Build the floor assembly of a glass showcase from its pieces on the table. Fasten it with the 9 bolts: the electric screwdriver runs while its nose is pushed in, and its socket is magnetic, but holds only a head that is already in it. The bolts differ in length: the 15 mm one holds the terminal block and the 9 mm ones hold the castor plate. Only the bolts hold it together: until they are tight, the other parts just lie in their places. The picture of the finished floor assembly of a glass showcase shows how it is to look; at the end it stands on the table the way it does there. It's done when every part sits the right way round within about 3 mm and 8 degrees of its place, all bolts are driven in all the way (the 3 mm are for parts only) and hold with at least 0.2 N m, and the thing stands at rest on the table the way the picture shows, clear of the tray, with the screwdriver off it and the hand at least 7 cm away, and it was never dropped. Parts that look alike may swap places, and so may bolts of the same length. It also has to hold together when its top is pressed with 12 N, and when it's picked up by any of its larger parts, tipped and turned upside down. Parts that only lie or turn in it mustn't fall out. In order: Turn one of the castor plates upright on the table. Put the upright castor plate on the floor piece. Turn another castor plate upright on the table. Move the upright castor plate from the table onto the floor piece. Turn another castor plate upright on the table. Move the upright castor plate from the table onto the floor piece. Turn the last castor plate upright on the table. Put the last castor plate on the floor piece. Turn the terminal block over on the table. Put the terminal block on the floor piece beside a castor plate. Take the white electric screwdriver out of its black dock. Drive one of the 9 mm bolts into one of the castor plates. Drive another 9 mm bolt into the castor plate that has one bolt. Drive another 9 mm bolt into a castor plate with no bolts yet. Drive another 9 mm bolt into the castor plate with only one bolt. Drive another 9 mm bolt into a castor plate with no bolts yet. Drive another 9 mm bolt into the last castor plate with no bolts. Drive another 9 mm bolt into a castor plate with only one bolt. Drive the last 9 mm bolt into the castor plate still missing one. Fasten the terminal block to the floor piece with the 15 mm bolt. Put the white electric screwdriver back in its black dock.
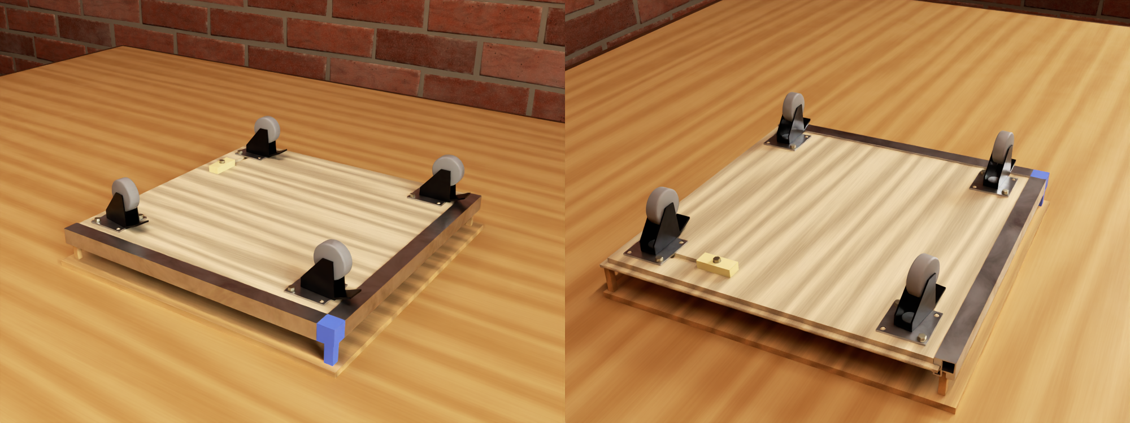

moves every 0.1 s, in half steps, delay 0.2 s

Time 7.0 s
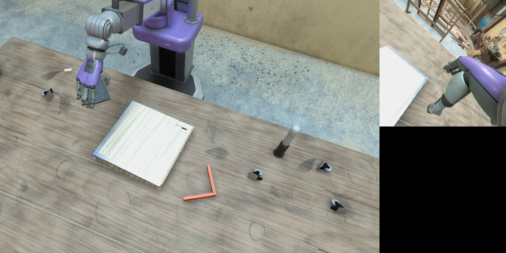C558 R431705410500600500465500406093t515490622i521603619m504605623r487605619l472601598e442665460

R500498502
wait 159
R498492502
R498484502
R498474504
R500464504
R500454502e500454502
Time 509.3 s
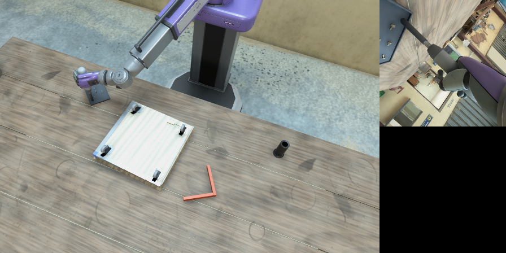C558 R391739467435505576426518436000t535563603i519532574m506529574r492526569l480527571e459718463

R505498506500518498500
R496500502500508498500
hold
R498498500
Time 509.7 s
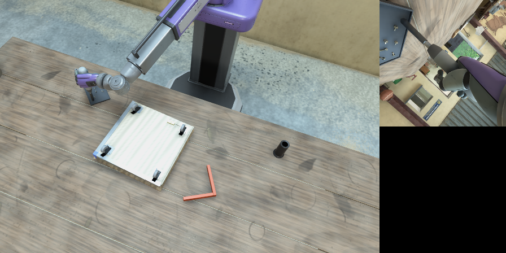C558 R394739469449505586416519449000t535563603i519532574m506529574r492526569l480527571e456719458

R500496500t499503498
R500494500
R500490502
R502486502t499502499
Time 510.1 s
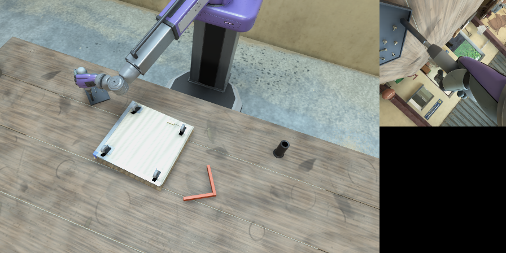C558 R393739468450505586416519450000t535564603i519532574m506529574r492526569l480527571e456718457

R512490505498502502500
R519496508498504502500
R515498507
hold
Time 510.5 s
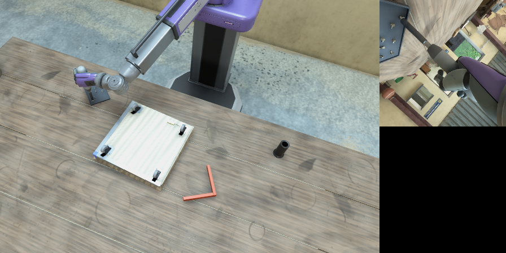C558 R394737469451505587415518451000t535564603i519532574m506529574r492526569l480527571e458718457

hold
hold
Rl503499477
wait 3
Rl502499477
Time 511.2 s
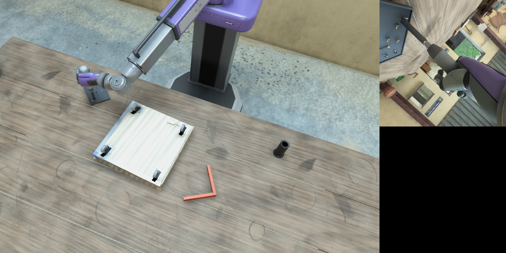C558 R396738469451505587415518451000t535564603i519532574m506529574r492526569l480527571e458718458

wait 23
Rl502499477
hold
hold
hold
hold
R500500500
R498504500
R496506500
R494504499
R494500499
R494496501
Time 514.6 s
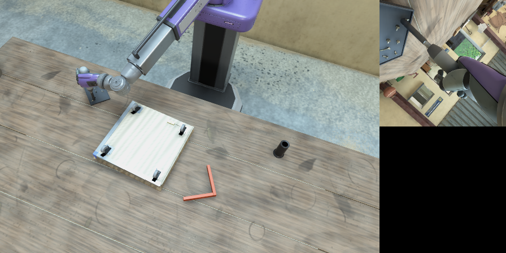C558 R395739469451505587414518451000t535564603i519532574m506529574r492526569l480527571e457719457

R496494502r500503483
R498492500
R498492500t499503498
R496492500t498503498
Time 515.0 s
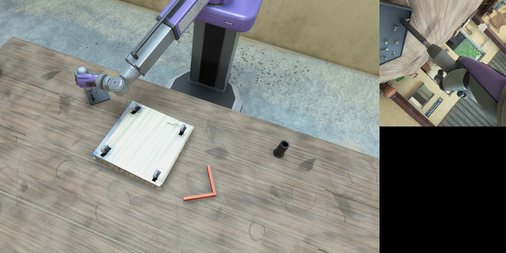C558 R394739469451505587415518451000t535564603i519532574m506529574r492526569l480527571e456719457

R496492500
R496492500t498503498
R496494500t498504498r499503483
R496494500
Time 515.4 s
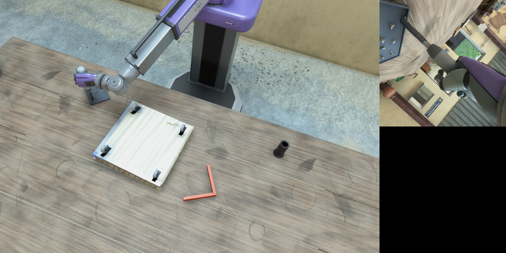C558 R393737468451505587415518451000t535564602i519532574m506529574r492526569l480527571e456718456

hold
R498496502
R498498502t499504498
hold
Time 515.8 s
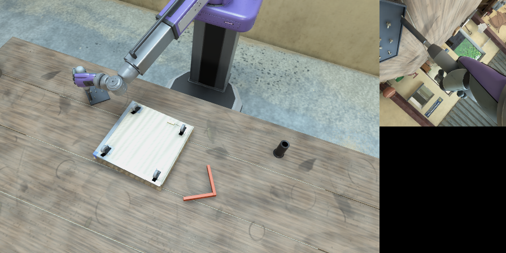C558 R392737468451505587415518451000t534565602i519533574m506529574r492526569l480527571e455717456

R500498500
Rt499504497
hold
R500496502
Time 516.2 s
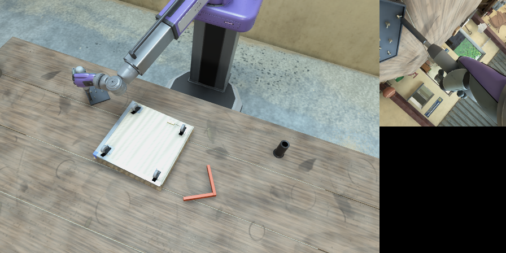C558 R392737468451505587415518451000t535565602i519533574m506529574r492526569l480527571e455718456

Rr499503484
Rt498504498
hold
hold
hold
hold
Rr498503483
hold
hold
hold
Rr499503484
hold
hold
Rt499504497
Rr500503483
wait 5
Rt498504498
hold
Rl503499477
hold
hold
Rl502499477
Rr499503484
hold
hold
hold
Rt499503498
hold
hold
R502498504
R507498507
R513500511498500498500
R517500511
